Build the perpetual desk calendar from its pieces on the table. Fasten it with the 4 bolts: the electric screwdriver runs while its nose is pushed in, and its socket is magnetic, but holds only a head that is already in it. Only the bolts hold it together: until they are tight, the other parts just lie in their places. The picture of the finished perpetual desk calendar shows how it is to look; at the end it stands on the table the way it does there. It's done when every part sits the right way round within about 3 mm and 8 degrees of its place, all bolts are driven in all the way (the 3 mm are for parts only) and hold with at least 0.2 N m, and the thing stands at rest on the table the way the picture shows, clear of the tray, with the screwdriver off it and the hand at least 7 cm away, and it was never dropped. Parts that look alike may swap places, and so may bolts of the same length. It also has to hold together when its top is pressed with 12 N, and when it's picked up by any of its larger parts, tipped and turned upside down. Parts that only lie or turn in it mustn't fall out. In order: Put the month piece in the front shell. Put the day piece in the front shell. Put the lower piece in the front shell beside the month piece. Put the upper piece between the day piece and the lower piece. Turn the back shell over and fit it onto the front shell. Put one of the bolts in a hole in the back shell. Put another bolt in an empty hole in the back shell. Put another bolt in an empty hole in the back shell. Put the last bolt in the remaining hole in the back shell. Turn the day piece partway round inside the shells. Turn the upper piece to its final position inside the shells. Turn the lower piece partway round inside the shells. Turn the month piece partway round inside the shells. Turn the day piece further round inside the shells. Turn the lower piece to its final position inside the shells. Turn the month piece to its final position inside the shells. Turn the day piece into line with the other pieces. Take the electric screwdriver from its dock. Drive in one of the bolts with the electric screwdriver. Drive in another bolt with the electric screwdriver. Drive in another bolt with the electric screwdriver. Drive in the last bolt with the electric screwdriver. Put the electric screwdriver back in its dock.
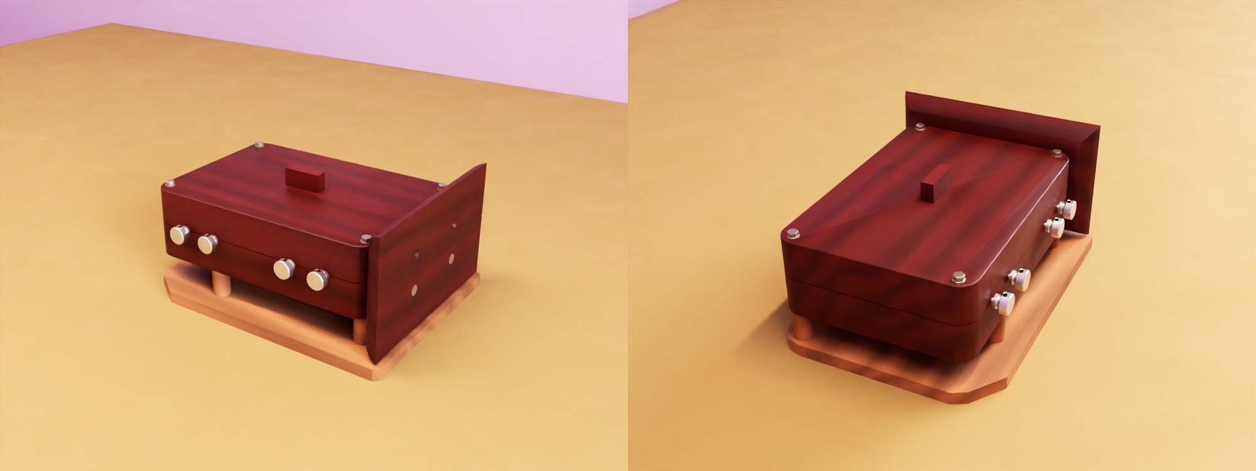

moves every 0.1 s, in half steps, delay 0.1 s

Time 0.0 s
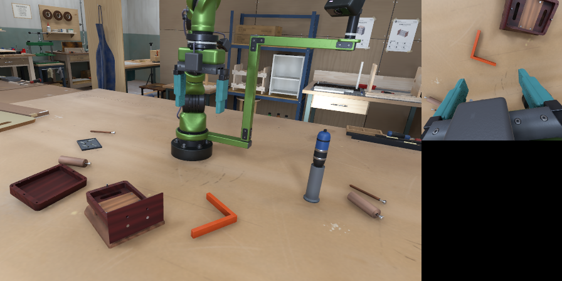C521 R495540410499600499411500545094e490487487

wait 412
R503500499500498500500
R508502497500490500500
R518506494498478499497
R531512489499462497500
R543516486499448497490
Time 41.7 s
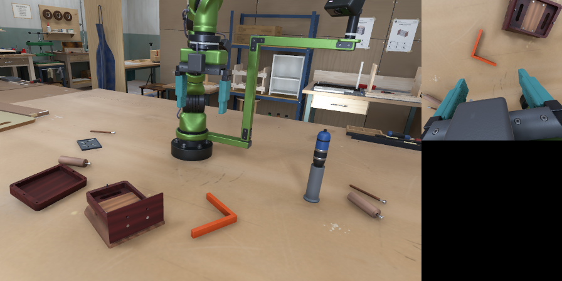C521 R497541409500600499407500537094e490487487

R553518483497438497496
R557520483495432496500
R558520481495430496500
R558518481494430498496
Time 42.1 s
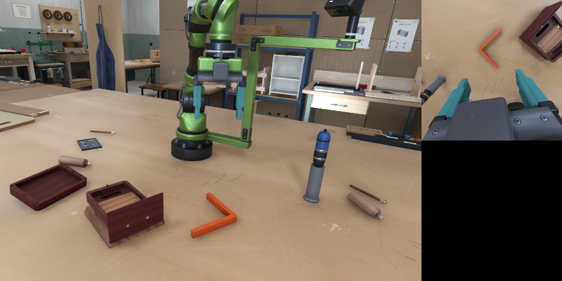C521 R508545406502600498400502493084e491489483

R559518479494430498500
R561520480494430498490
R561520480493430497500
R561518480493430497496
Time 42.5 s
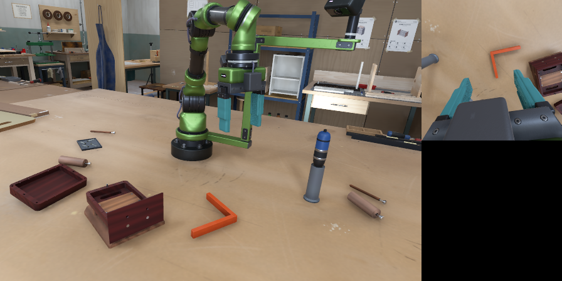C521 R521549401506600496418502443077e493492477

R561518480492430499500
R561518480492430499497
R559518479490430498500
R556520480490430498496
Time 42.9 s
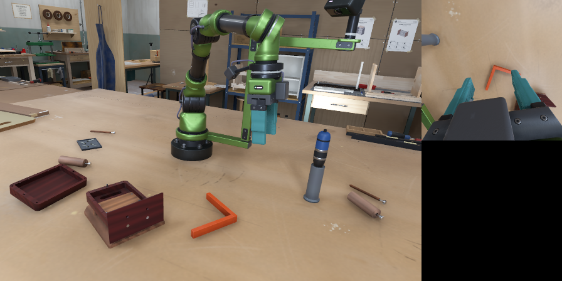C521 R534553397509599495458499409070e496497470

R558520481489430500500
R559520479489432500497
R559518479489432500500
R556518480487430499497
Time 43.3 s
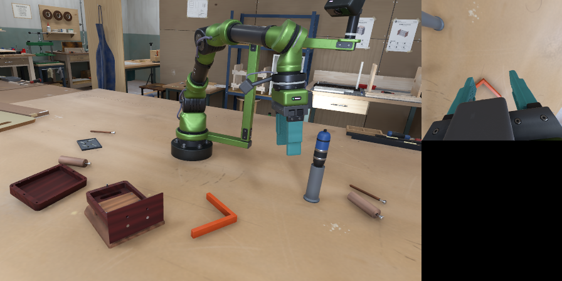C521 R546557393512599493510492401063e501503464

R558518481487430499500
R556518480487434501497
R550518484487440501500
R540516487489450500500
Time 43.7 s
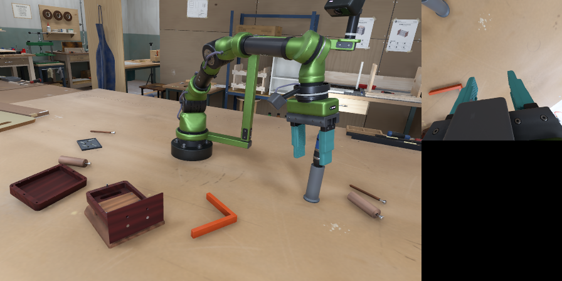C521 R559561388516598492557484420057e507512458

R528510490494466500500
R518506494496482500500
R508502497497492501500
R503502499500498500503
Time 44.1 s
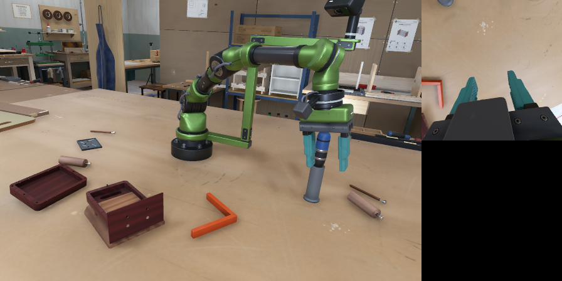C521 R565564386517598491577481439057e512517455

R500500500
hold
R500498500500500500497
hold
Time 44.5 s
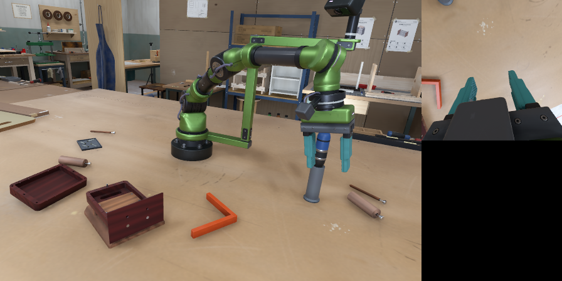C521 R566564386518598491578481440060e512518455

hold
hold
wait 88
R504504502
R510508507498496499500
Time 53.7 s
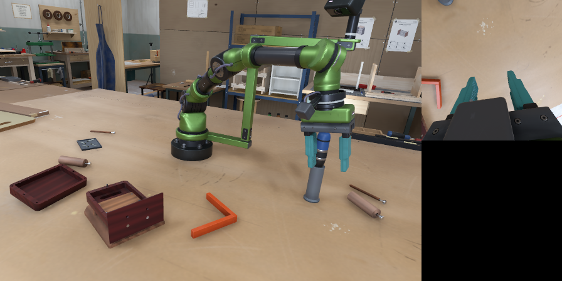C521 R566564386517598491578481440056e513518455

R527512514496490500500
R543518521492486499500
R561526530490482498500
R569532538489478500500
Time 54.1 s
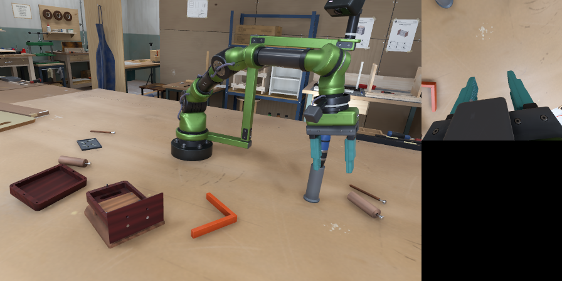C521 R571567389518598489581479446056e513517456

R574534540488476502500
R574534540487476501500
R574534540487478499500
R575534543487478499500
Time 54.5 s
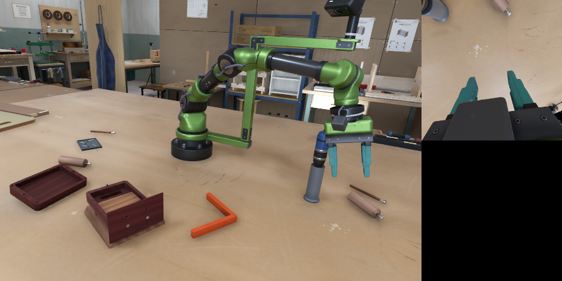C521 R587574397520597484589475463056e518516459

R577534543487476501500e534518508
R578534542487476501500e534530501
R579534540487476501500e534538497
R576532541486476503500e538544499
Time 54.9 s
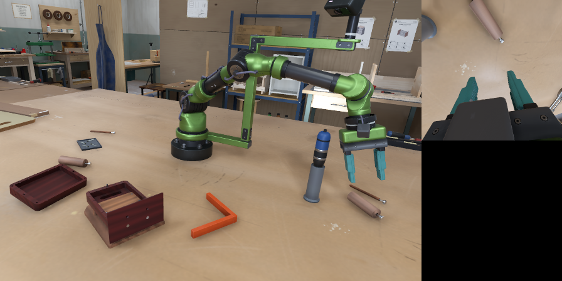C521 R604581406523595478594473481056e526520461

R569532542483478504500e535538504
R559532545478478506500e528524510
R538532549469476511500e517502511
R510534548459478515500e502486510
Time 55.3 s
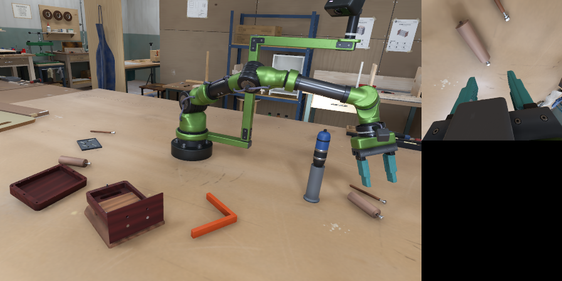C521 R619588416524592470597475502056e533528462

R490528544455480518500e495484507
R478522536457484519500e497490503
R478514526465488516500e499496502
R486510518476492511500e502502501
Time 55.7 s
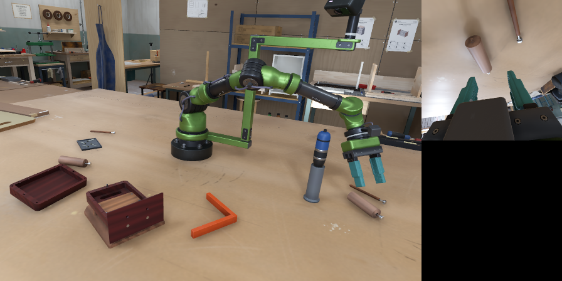C521 R619595426519582446597492522056e533525463

R492506508487498505500
R497502503495500502500
hold
hold
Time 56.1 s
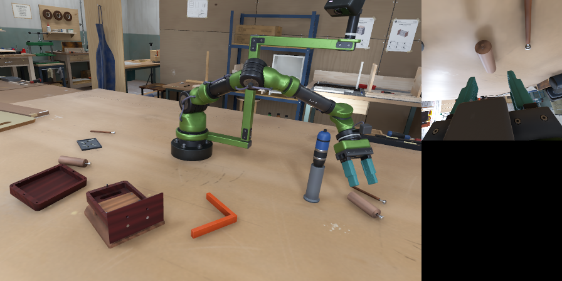C521 R617596428517576437597499526056e534525464

hold
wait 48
R501502498500500500503
R501508492e498516488
R503518484502500501489
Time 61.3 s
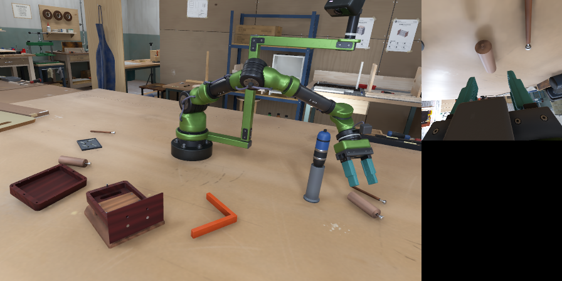C521 R617596428517576437597500526057e534525464

R502534470e498544473
R503542462500500500480e496558468
R503542462e498558473
R504532469500500500489
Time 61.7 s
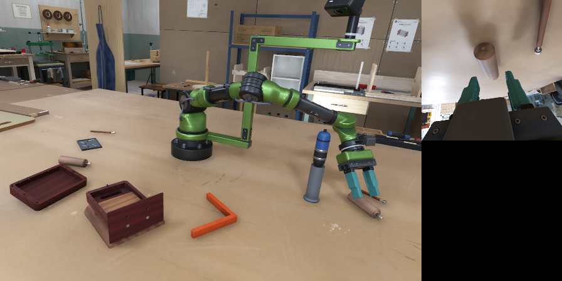C521 R617604421516577438597500525042e534534459

R503520482
R503510493
hold
hold
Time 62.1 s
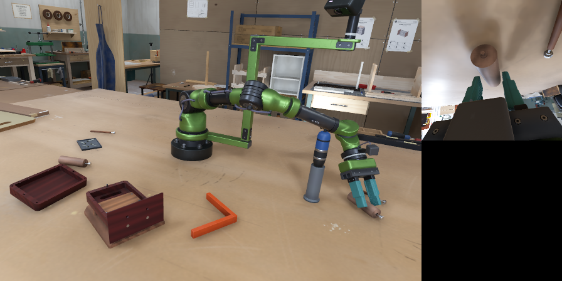C521 R618608418516577438597500525038e534540457

R500500500500500500482
hold
hold
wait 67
R500494500
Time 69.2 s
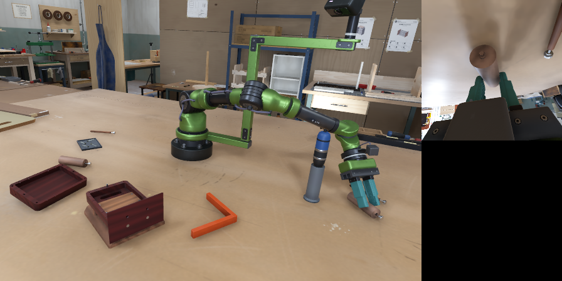C521 R618608418516577438597500525029e534540457

R500486500e495498496
R496464494504504500500
R489442485513508499500
R475422468529516499500
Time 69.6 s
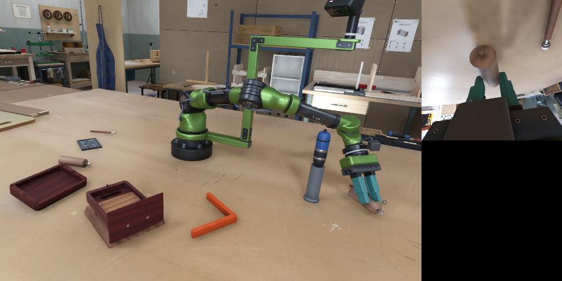C521 R617602417515578440597499523029e533539457

R460412455541522496500
R445420446546524489500e468486482
R431438443546524485500
R423454441542522479500
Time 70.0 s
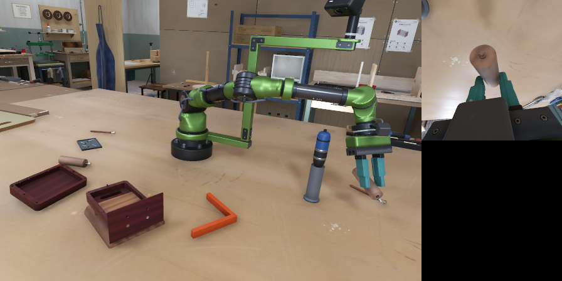C521 R607585407512592463599489506029e528533455

R422464443538518473500
R421470445534514471500
R421472445532514470500e429518468
R414474446531516474500
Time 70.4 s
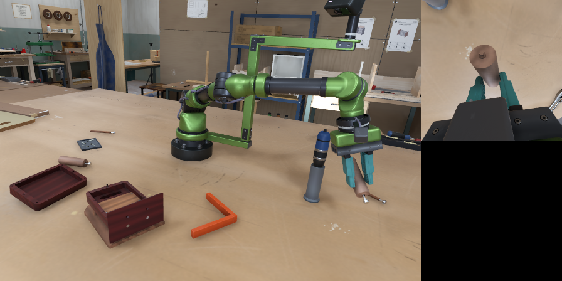C521 R590577394528595487595470488029e513533447

R402478450528516479500
R390482462522518490500
R379488473513522501500
R378498490502522512500e393480502
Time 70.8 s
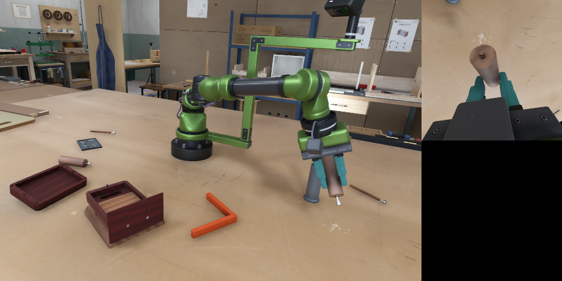C521 R568573385539592500587463469029e498535443

R381506504492520518500
R387508511488520523500
R389510510488522523500e414468529
R389508510487522521500
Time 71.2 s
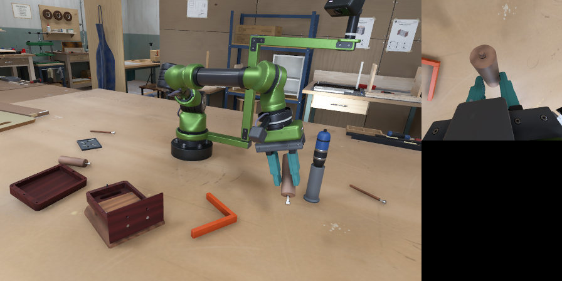C521 R542574385526596489586472457029e475529445

R387506511485520520500
R386506508484520522500e429472544
R386504508483520519500
R386502508483522519500
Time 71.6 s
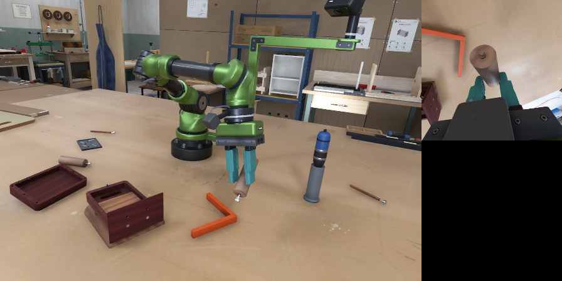C521 R517575387509596475582478446029e457523454

R385502510481522518500e444474556
R384504512481520518500
R383506514480520516500e446484560
R384506512480520516500
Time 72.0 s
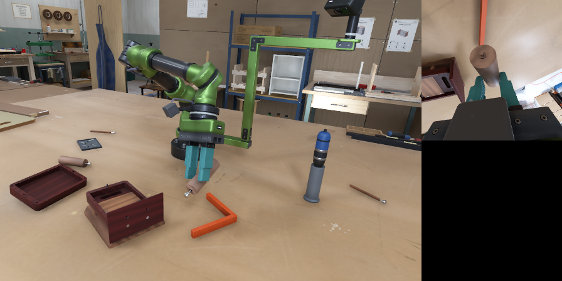C521 R492576390492592461575480437029e445517467

R387502511479520515500e457488560
R387502511479518515500
R391506512477518514500e462496558
R400512510477516512500
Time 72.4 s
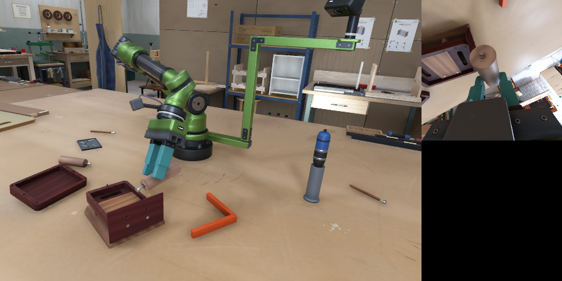C521 R467577392476582449568477430029e435514480

R416520508481514509500
R442532504489510506500
R468542499494506504500e484524497
R488546497497502503500
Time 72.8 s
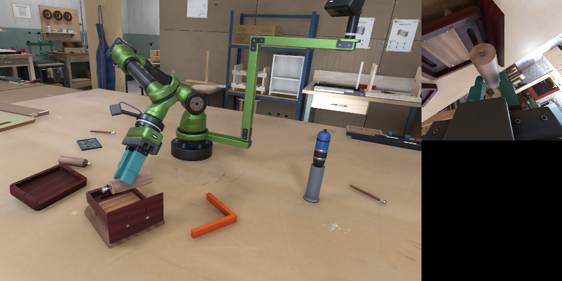C521 R451582394466574442563472427029e429516488

R501542498
R503530499
R501518498
R498510499
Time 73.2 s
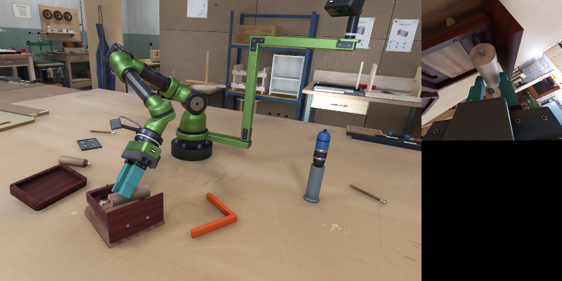C521 R450590393465573441563472428029e427520485

hold
R500500500
hold
hold
R500498500
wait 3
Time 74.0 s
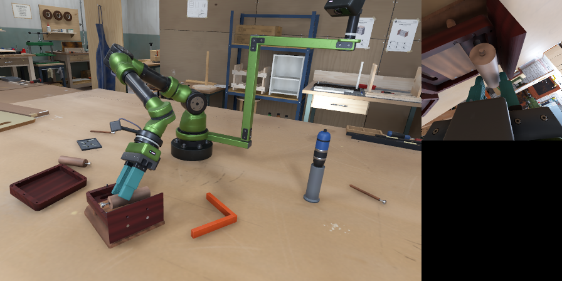C521 R450591393465573441563472428029e427521485

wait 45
R500504500501500498500
R501508498
R499516497502500496500
R497522497504498495500
R497524497e491520496
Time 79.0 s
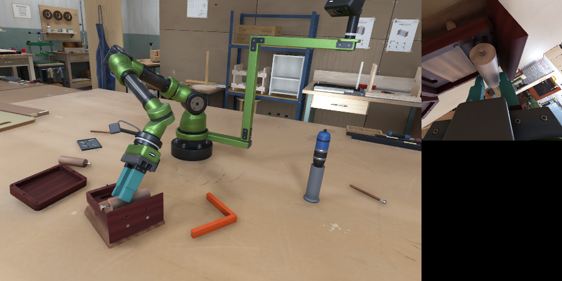C521 R450593393467574442562471427029e427522484

R499520497500498500500
R499514497496498505500
R500510500495498507500
R501504503497500503500
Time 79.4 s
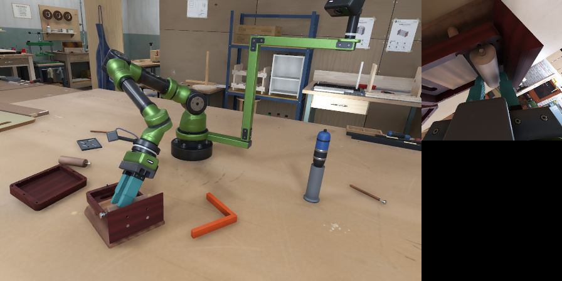C521 R450597392467574442564472428029e426525483

R501502503
hold
hold
R502502501503500499500
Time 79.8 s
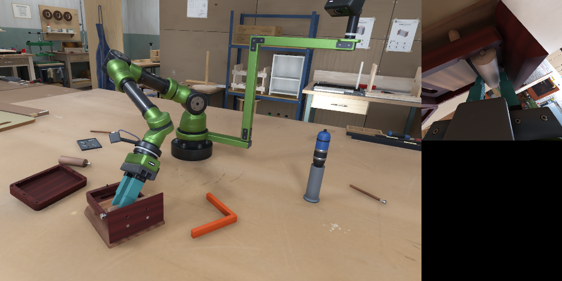C521 R450598392466573440564471429029e426525483

R502502501503500497500
R500502500504500495500
R500504500504500495500
R500504500504500495500
